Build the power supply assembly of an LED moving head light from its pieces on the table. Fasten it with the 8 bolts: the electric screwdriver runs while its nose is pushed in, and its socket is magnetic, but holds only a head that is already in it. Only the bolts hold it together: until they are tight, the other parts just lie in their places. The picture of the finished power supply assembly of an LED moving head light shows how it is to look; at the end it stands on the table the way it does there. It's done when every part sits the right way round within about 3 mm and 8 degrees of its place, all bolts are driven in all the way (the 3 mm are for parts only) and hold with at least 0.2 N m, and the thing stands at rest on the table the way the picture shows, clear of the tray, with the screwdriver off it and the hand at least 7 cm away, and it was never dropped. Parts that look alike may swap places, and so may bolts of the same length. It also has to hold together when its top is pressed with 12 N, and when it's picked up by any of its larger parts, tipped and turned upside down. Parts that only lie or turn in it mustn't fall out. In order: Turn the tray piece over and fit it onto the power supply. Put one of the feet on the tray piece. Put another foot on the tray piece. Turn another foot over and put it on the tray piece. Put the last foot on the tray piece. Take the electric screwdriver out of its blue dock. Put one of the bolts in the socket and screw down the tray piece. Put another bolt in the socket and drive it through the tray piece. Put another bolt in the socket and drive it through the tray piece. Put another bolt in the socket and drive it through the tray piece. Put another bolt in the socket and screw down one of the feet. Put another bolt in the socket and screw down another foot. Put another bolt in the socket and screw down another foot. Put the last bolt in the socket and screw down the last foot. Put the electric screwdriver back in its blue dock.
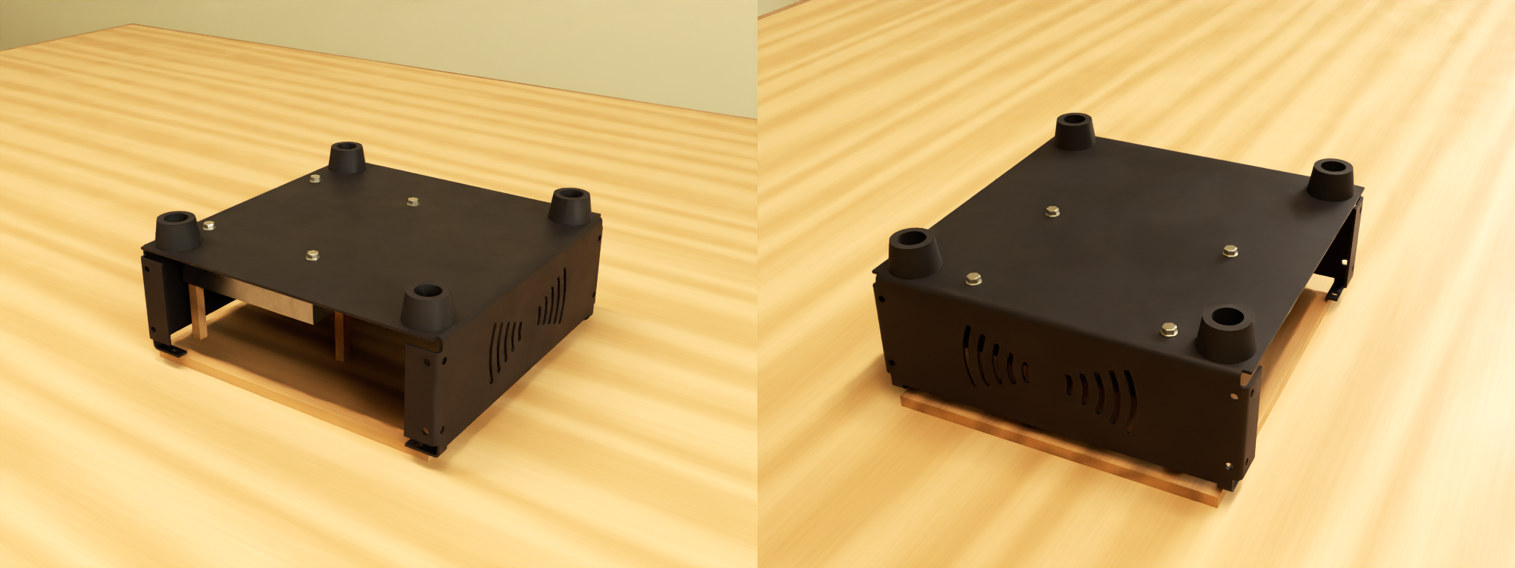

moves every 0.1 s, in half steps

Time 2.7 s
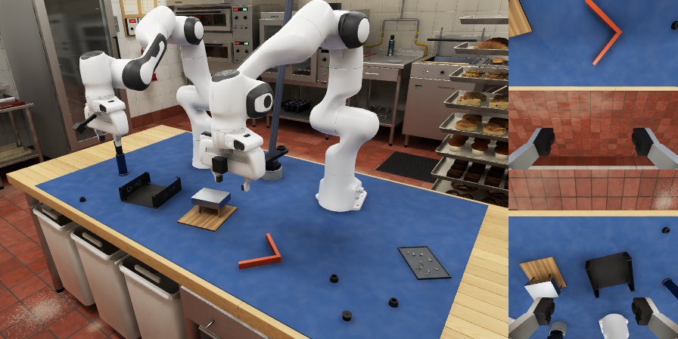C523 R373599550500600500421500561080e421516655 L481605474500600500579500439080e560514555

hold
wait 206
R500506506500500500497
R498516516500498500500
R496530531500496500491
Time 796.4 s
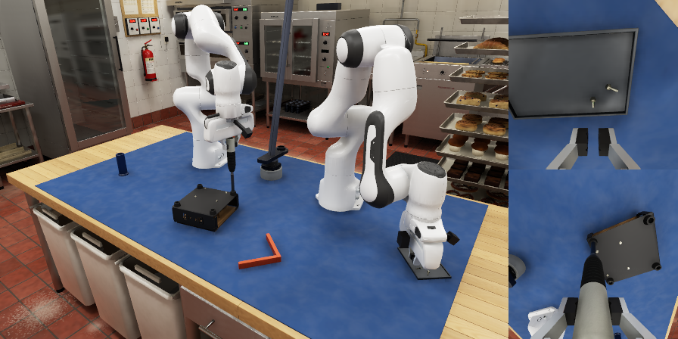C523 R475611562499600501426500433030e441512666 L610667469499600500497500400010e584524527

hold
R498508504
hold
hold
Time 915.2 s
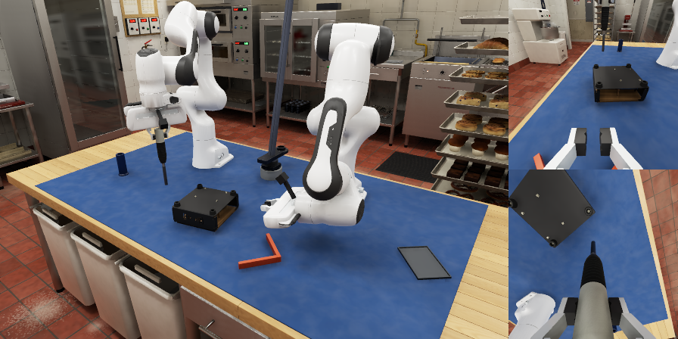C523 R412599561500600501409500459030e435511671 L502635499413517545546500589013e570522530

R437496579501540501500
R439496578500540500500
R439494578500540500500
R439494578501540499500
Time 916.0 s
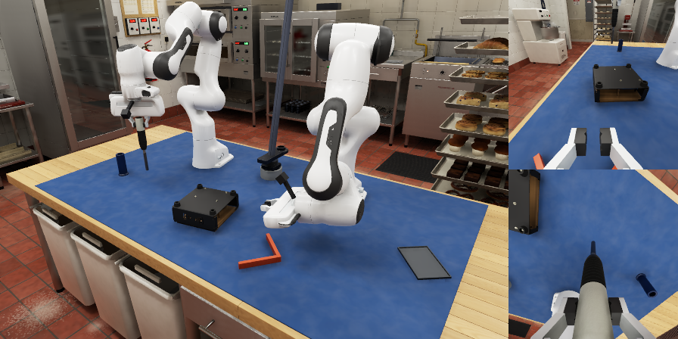C523 R386598594501600501402500518030e443511692 L502635499413517545546500589013e570522530

R440496579500540500500
R442496578500540500500e528508518
R442496578503540500500
R439494581503540500500
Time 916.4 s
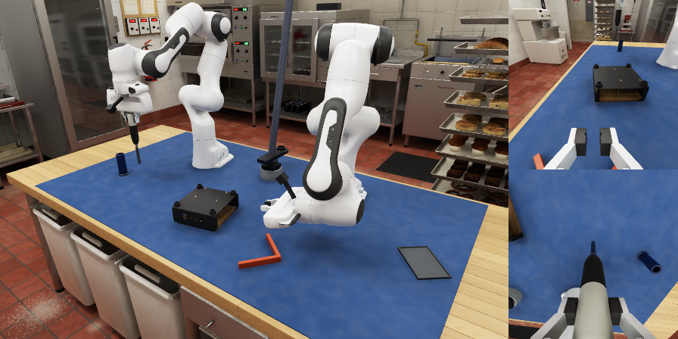C523 R373597611501600501411501547030e449513697 L502635499412517545546500589013e570522530

R439494581500540500500
R440494579500540500500
R440496576501540501500
R439496575501540501500
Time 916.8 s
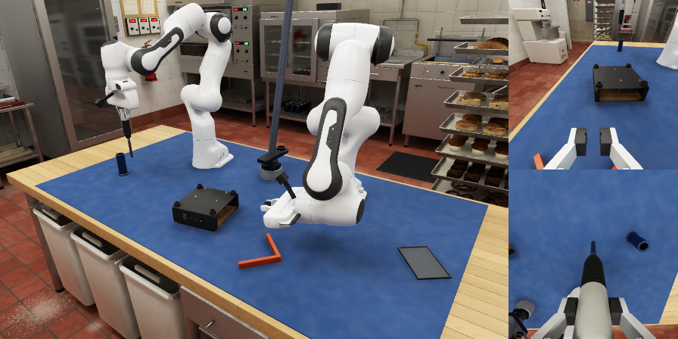C523 R360597627502600500429501571030e452514698 L502635499412517545546500589013e570522530

R437498576501540501500
R437498579501540499500
R437498579501540499500
R437496579501540501500
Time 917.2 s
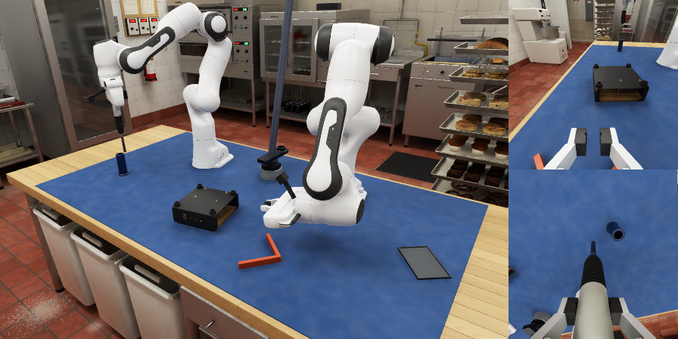C523 R347596644502600500453501588030e451513695 L502635499413517545546500589013e570522530

R442504575501538501500
R447516567501534501500
R462538544503524500500
R480560522501512501500
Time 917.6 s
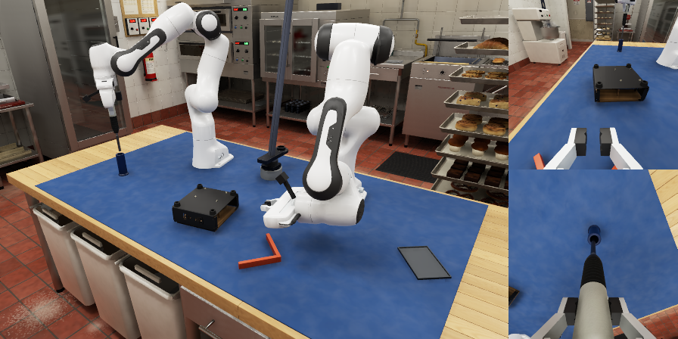C523 R338602656502600500474500596030e445512691 L502635499413517545546500589013e570522530

R491574505500504500500
R497576500
R501568499
R503556497
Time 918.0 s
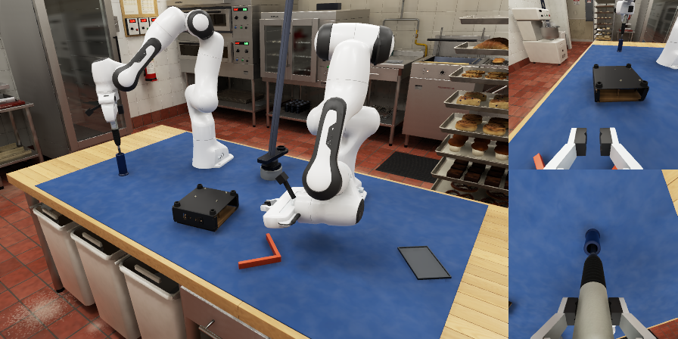C523 R337617657502600500475500597030e437510688 L502635499413517545546500589013e570522530

R500546497
R500538500
R500534500
R500530500
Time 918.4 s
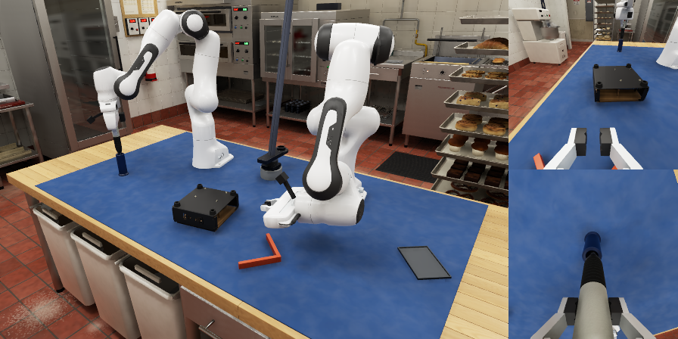C523 R337625656502600500474500597030e432510685 L502635499413517545546500589013e570522530

R500522500
R501514501
R501508501
R501508501
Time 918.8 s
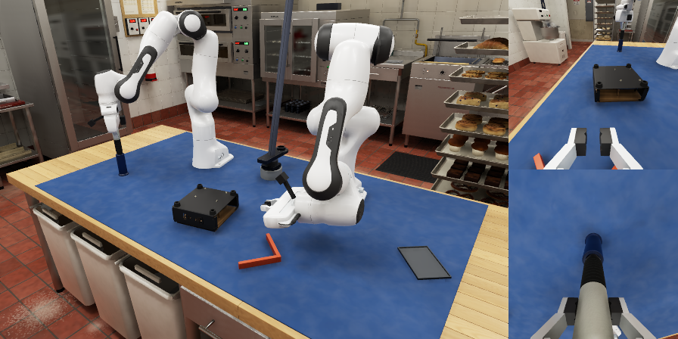C523 R337628656502600499474502597030e430510684 L502635499413517545546500589013e570522530

R501506501
hold
hold
R503504503
hold
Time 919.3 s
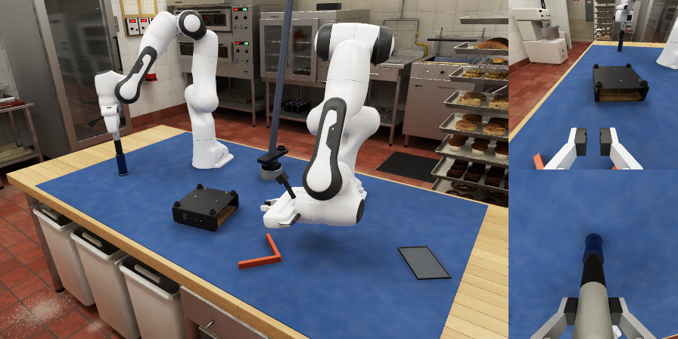C523 R337629656502600499474501597030e429510684 L502635499413517545546500589013e570522530

hold
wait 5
R501506504504500499525
hold
hold
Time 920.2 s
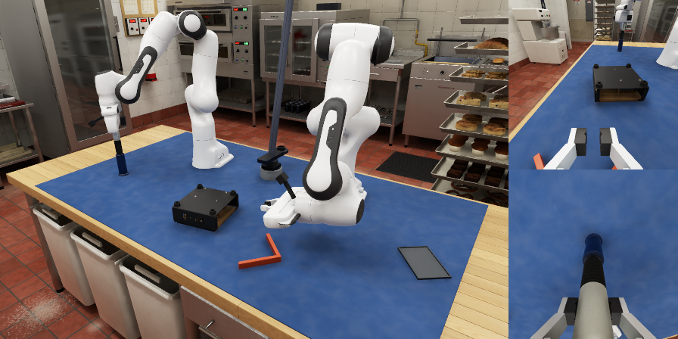C523 R338629656502600499474501597037e429510684 L502635499413517545546500589013e570522530

hold
R500500500
hold
hold
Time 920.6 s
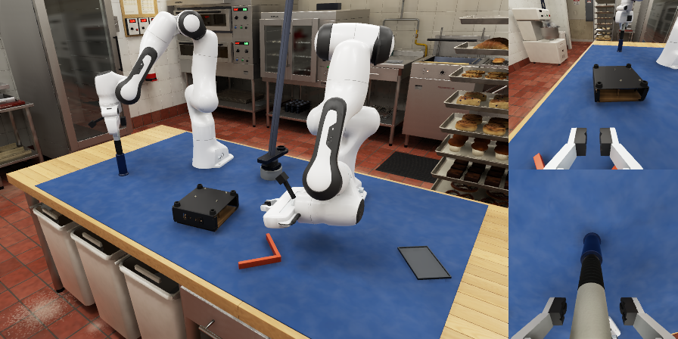C523 R338629657502600501474500597055e429510684 L502635499413517545546500589013e570522530

R500492500
R501478499
R500460500
R499448499
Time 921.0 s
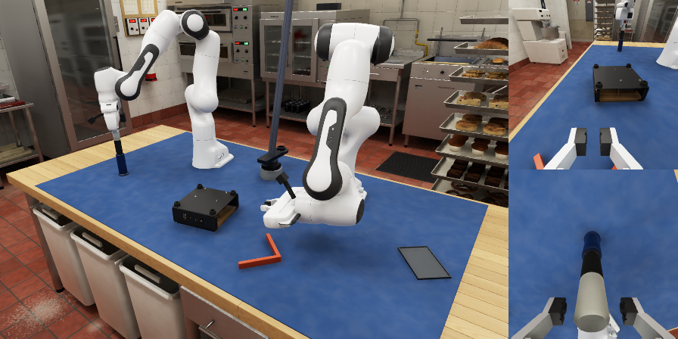C523 R338624657502600501474500597055e432510686 L502635499413517545546500589013e570522530

R499442499
R499444499
R499452501
R500466500
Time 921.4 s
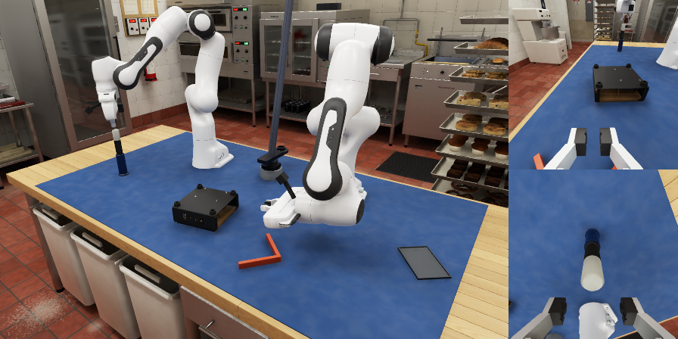C523 R337613656502600501474500597055e439511689 L502635499413517545546500589013e570522530

R500482500
R500494500
hold
hold
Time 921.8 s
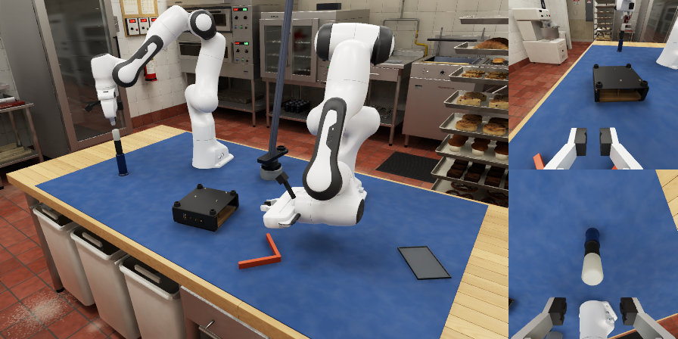C523 R337611656502600501474500597055e440511689 L502635499413517545546500589013e570522530

R500500500
hold
hold
hold
